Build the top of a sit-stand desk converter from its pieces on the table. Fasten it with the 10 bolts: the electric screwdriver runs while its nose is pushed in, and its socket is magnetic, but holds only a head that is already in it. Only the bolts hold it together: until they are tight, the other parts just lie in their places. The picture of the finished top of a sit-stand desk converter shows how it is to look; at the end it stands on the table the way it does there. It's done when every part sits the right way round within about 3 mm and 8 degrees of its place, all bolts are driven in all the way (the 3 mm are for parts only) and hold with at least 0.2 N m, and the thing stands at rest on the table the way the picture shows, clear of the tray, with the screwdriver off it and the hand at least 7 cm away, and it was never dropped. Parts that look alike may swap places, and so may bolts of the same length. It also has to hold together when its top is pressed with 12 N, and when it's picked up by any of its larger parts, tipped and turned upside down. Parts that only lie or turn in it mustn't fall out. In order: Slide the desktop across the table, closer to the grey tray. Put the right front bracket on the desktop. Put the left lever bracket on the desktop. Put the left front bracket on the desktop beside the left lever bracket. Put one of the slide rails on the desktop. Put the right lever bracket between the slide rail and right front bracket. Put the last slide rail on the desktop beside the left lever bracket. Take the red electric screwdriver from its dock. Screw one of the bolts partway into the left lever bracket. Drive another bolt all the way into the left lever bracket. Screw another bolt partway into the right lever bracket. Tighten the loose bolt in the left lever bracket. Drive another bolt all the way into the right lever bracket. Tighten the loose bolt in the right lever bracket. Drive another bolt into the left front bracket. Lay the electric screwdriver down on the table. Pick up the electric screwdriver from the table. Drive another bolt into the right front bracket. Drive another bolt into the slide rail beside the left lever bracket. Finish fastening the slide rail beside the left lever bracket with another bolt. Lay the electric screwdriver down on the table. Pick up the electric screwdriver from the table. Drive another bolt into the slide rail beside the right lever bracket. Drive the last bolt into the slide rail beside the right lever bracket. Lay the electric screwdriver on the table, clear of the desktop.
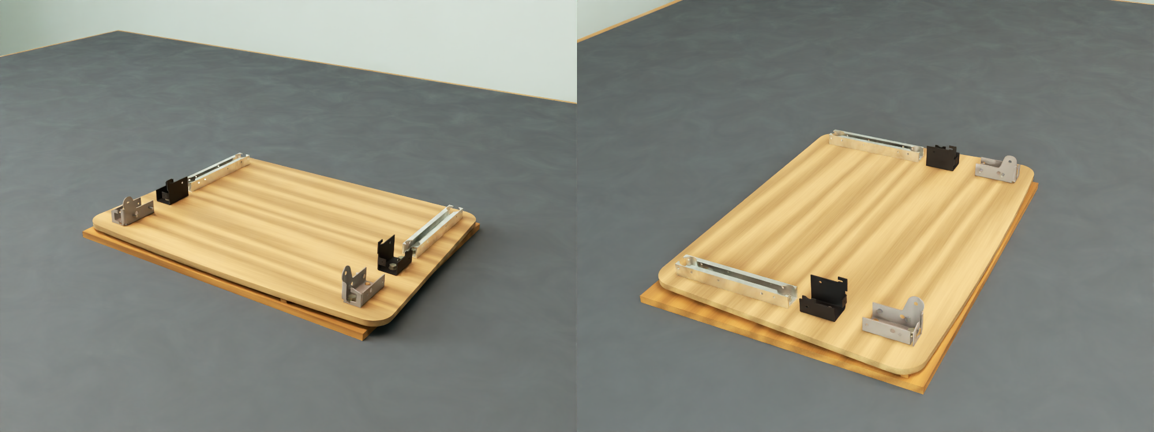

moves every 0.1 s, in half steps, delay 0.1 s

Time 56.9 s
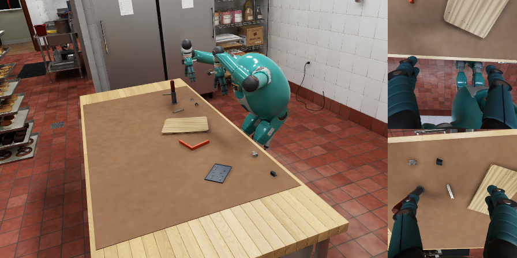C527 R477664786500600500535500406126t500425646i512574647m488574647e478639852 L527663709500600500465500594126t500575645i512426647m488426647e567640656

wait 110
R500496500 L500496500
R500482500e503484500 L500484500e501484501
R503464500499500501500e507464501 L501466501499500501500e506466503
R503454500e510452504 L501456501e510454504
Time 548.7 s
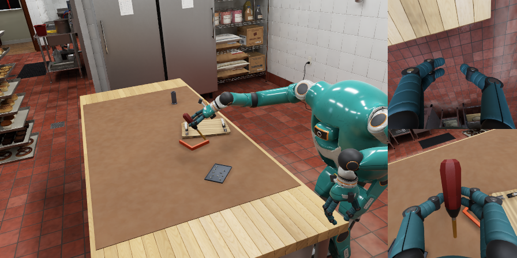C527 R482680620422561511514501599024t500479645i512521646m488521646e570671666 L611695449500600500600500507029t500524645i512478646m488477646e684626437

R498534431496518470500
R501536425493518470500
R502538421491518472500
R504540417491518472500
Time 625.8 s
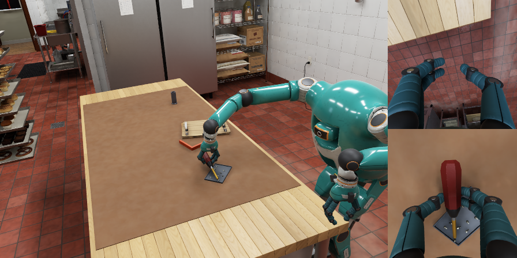C527 R502717584490596527594500535024t500479645i512521646m488520646e554650626 L611695449500600500600500507029t500524645i512478646m488477646e684626437

R486500486500484500500
R482498487500478500500
R482498487500476500500
R487498487500480500500
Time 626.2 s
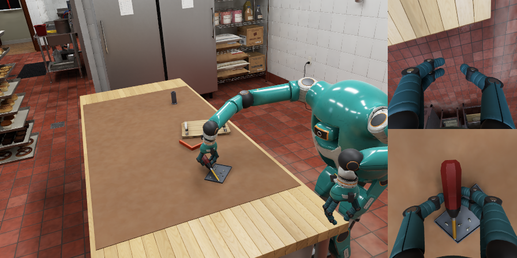C527 R499717581487596525588500547024t500479645i512521646m488520646e555650622 L611695449500600500600500507029t500524645i512478646m488477646e684626437

R494498489500486500500
R500498492499490501500
R504500496
R504500501
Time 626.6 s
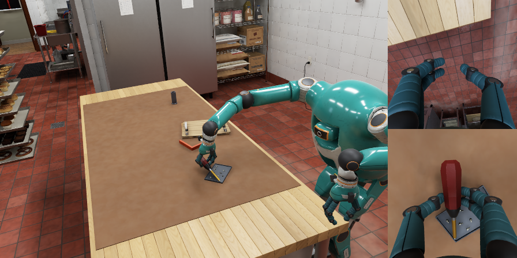C527 R498717579484596523583500556024t500479645i512521646m488520646e555650622 L611695449500600500600500507029t500524645i512478646m488477646e684626437

hold
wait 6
R501498499
R503498497
Re500492494
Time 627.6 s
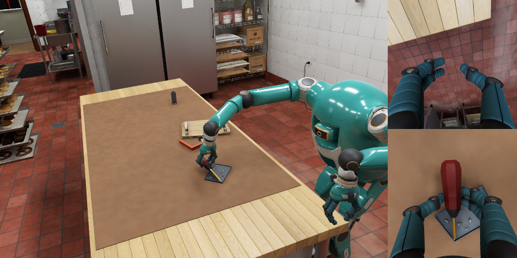C527 R498717579484596523583500556024t500479645i512521646m488520646e555650623 L611695449500600500600500507029t500524645i512478646m488477646e684626437

R501498496
hold
R503502497
hold
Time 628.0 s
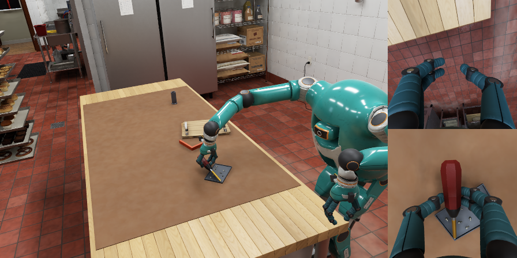C527 R499717578484596523583500556024t500479645i512521646m488520646e555649622 L611695449500600500600500507029t500524645i512478646m488477646e684626437

R503498497
hold
R503498497
R501498496
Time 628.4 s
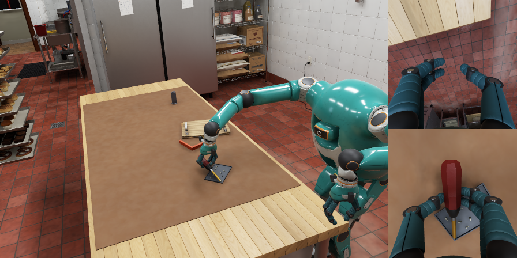C527 R499717578484596523583500556024t500479645i512521646m488520646e555649622 L611695449500600500600500507029t500524645i512478646m488477646e684626437

R503498494
R500498500
hold
hold
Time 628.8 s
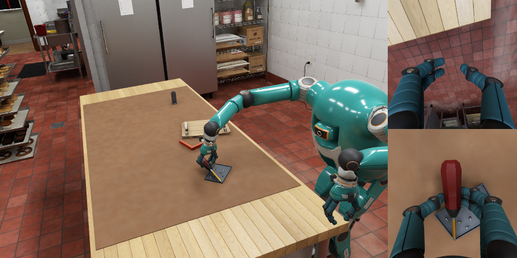C527 R499717578484596523583500556024t500479645i512521646m488520646e555649622 L611695449500600500600500507029t500524645i512478646m488477646e684626437

hold
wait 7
Rm500483494
R499498499500498500500
R493498493503492500500
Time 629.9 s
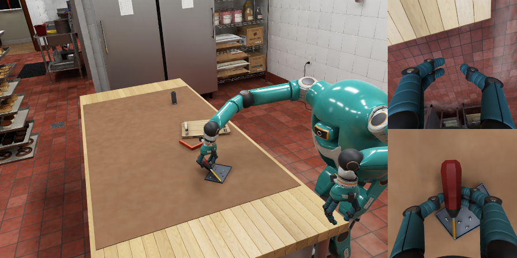C527 R499717578484596523583500556024t500479645i512521646m488520646e555649622 L611695449500600500600500507029t500524645i512478646m488477646e684626437

R489498489503486500500
R487498487500484500500
R486498489500486500500
R484498487500486500500
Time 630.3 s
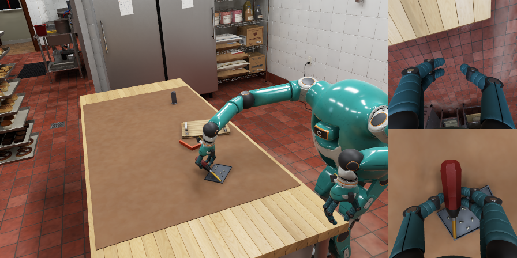C527 R496717576482596522576499565024t500479645i512521646m488521646e555649618 L611695449500600500600500507029t500524645i512478646m488477646e684626437

R489498489501488501500
R493498499500494503500
R493498507499498501500
R492498511
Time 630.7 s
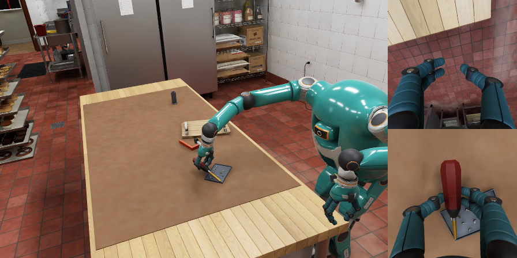C527 R494717575480596521572500569024t500479645i512521646m488521646e555649617 L611695449500600500600500507029t500524645i512478646m488477646e684626437

R492498511
R490498510
R490498510
hold
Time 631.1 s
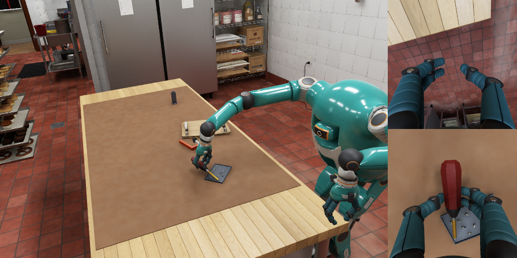C527 R491717577480596521572500569024t500479645i512521646m488521646e555650618 L611695449500600500600500507029t500524645i512478646m488477646e684626437

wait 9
Ri500482493
hold
hold
hold
hold
hold
hold
hold
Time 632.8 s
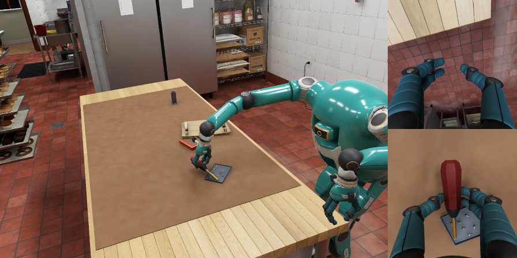C527 R491717577480596521572500569024t500479645i512521646m488521646e555650618 L611695449500600500600500507029t500524645i512478646m488477646e684626437

hold
hold
hold
hold
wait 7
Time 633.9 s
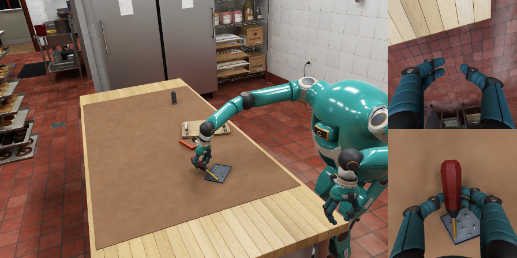C527 R491717577480596521572500569024t500479645i512521646m488521646e555650618 L611695449500600500600500507029t500524645i512478646m488477646e684626437

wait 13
R500496500
R500478500
R500458500
R501452499m500482493
R501458499
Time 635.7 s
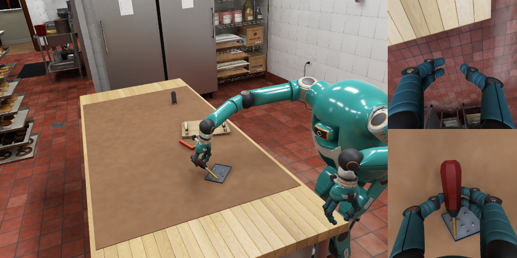C527 R491711578480596521572500569024t500479645i512521646m488521646e555646619 L611695449500600500600500507029t500524645i512478646m488477646e684626437

R500474500
hold
hold
hold
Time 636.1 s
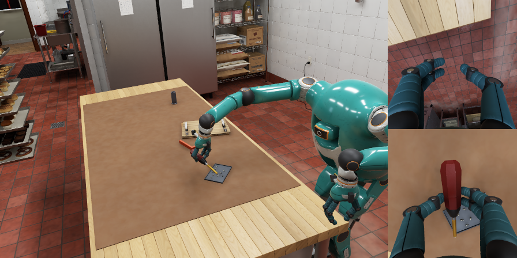C527 R491707577480596521572500569024t500479645i512521646m488521646e555645619 L611695449500600500600500507029t500524645i512478646m488477646e684626437

hold
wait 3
B500499500
B500495500
B500489500
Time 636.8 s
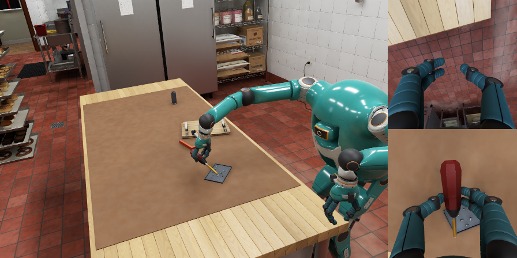C527 R491707578480596521572500569024t500479645i512521646m488521646e554645620 L611695450500600500600500507029t500524645i512478646m488477646e684626438

B500483500
B500478500
B500474500
B500470500
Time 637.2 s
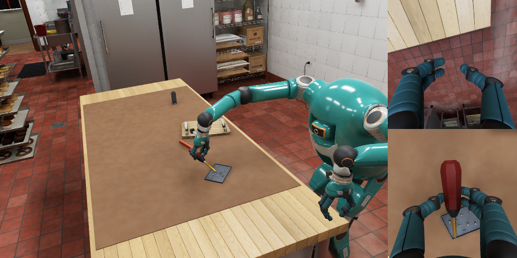C527 R489707585480596521572500569024t500479645i512521646m488521646e551645628 L608695457500600500600500507029t500524645i512478646m488477646e681626446

B501467500
B501465500
B500465500
B500466500
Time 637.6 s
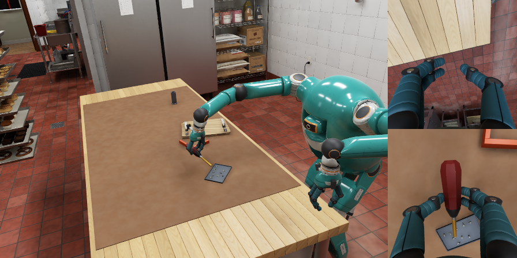C527 R483707599480596521572500569024t500479645i512521646m488521646e546645642 L603695471500600500600500507029t500524645i512478646m488477646e676626460

B500467500
B500469500
B500472500
B500477500
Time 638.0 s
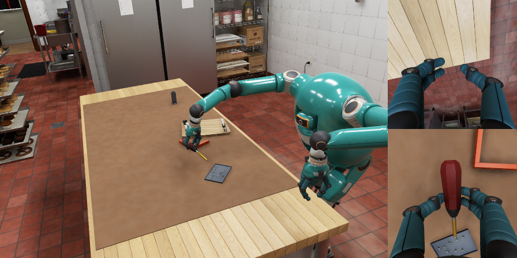C527 R478707613480596521572500569024t500479645i512521646m488521646e541645655 L598695484500600500600500507029t500524645i512478646m488477646e671626473

B500482500
B501487500
B501493500
hold
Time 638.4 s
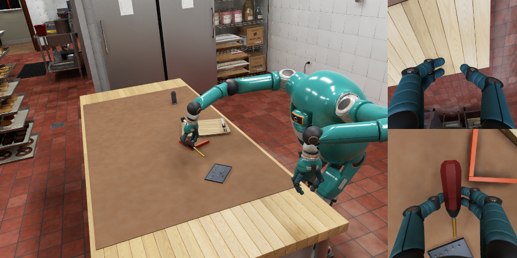C527 R476707619480596521572500569024t500479645i512521646m488521646e539645661 L596695491500600500600500507029t500524645i512478646m488477646e669626479

hold
hold
hold
hold
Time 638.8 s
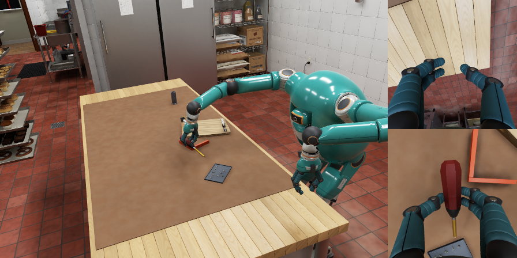C527 R476707619480596521572500569024t500479645i512521646m488521646e539645661 L596695491500600500600500507029t500524645i512478646m488477646e669626479

hold
hold
hold
hold
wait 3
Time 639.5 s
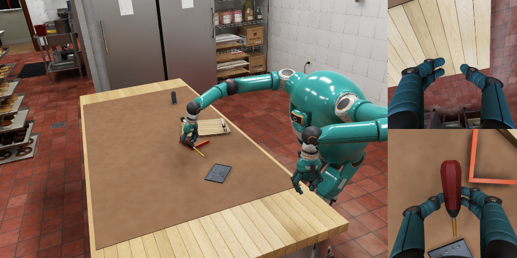C527 R476707619480596521572500569024t500479645i512521646m488521646e539645661 L596695491500600500600500507029t500524645i512478646m488477646e669626479

hold
hold
hold
hold
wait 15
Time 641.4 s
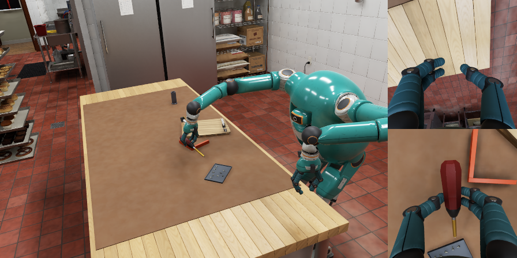C527 R476707619480596521572500569024t500479645i512521646m488521646e539645661 L596695491500600500600500507029t500524645i512478646m488477646e669626479

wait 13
R501496501
R506486508500508500500
R511474517500522500500
R524476535500542500500
